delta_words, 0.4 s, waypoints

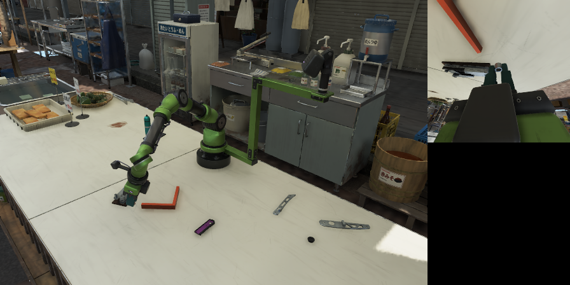R -292 706 935, -29 92 25, -21 19 -96, 15. Camera 785, 0 45 89, 100 -1 0

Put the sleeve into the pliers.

R left 76 up 4 away 72 tipaway 4 cw 20 tipright 2 close 5
